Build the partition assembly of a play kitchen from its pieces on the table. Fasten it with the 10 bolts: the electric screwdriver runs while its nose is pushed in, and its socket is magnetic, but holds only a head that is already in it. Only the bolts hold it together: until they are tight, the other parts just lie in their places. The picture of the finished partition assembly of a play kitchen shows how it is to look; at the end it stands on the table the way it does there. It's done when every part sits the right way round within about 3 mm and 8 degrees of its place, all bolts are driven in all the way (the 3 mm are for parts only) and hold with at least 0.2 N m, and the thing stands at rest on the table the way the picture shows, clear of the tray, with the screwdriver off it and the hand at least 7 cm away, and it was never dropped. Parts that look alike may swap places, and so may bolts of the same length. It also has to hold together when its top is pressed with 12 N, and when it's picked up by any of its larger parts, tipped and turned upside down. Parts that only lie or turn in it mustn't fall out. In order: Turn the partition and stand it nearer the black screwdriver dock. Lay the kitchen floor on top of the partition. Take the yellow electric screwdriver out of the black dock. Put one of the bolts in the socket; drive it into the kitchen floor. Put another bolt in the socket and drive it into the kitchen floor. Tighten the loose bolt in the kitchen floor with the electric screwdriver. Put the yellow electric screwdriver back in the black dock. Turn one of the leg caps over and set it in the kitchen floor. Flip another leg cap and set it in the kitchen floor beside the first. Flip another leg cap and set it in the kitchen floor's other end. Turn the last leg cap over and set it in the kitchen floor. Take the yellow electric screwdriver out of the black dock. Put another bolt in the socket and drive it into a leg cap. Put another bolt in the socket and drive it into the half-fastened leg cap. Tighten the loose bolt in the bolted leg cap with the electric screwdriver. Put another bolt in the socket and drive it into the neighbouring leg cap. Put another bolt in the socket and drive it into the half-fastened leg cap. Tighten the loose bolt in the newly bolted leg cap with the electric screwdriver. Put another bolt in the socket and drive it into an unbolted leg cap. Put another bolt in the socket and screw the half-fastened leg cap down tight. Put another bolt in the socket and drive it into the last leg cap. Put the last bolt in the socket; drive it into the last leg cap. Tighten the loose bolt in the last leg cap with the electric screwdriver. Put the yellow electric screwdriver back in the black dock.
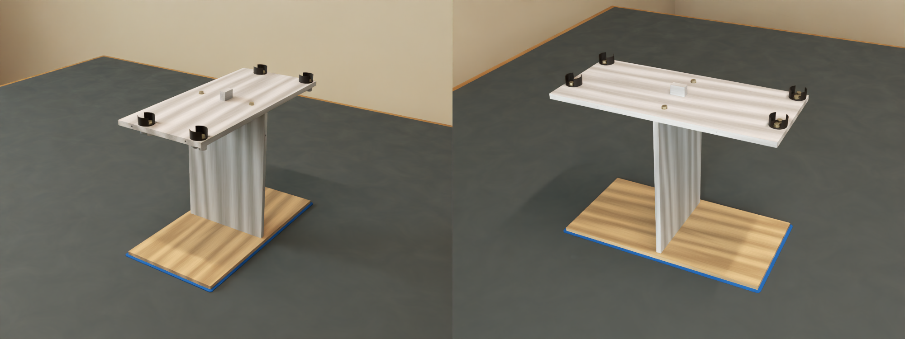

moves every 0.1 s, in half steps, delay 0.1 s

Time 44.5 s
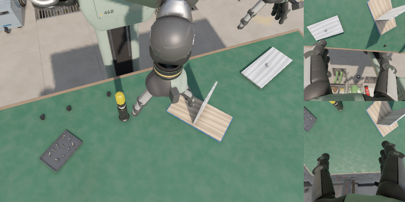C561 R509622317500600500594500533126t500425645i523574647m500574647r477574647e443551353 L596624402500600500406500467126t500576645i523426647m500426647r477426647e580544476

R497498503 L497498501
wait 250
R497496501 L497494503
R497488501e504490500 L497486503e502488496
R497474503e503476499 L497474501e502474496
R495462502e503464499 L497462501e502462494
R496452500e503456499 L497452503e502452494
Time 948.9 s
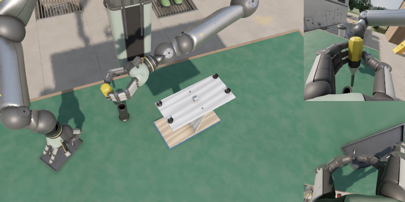C561 R421710318505600504421506438008t500486629i523597634m500512631r477600631e389617379 L467650344420514441440486578027t500524644i523480646m500480646r477480646e588626428

hold
Ri500504496
hold
Ri500504497
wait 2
Ri500501499
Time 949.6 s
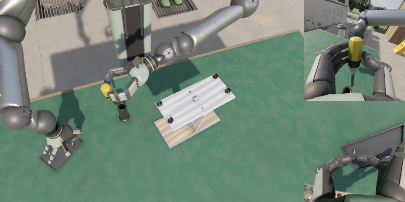C561 R421710318505600504421506438008t500486629i523602630m500512631r477600631e389617379 L467650344420514441440486578027t500524644i523480646m500480646r477480646e588626428

hold
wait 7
R501500503
R500510504
R500518504
R500518504
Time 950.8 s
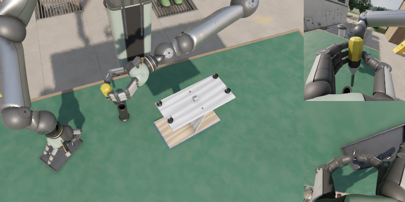C561 R421712319505600504421507438008t500486629i523602629m500512631r477600631e390618379 L467650344420514441440486578027t500524644i523480646m500480646r477480646e588626428

R501512503
R501508503
R501504503r500502498
hold
Rr500502498
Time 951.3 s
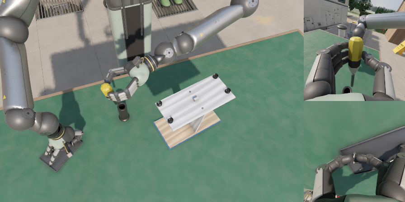C561 R421714319504600504421506439008t500486629i523603629m500512631r477601630e391619379 L467650344420514441440486578027t500524644i523480646m500480646r477480646e588626428

hold
Rr500502497
hold
Rr500503497
Rr500503496
R501502503
R501504503r500503496
R500506504r500503496
Rr500503495
Rr500503495
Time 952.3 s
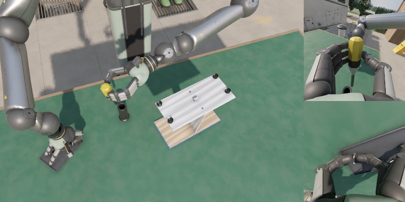C561 R421715318503600503421504439008t500486629i523603629m500512631r477602629e391619379 L467650344420514441440486578027t500524644i523480646m500480646r477480646e588626428

R499506502t500501500m500499500r500502497
Rt500505500m500495500r500501499
hold
Rt500505500m500495500r500500499
Rt500504500m500495500
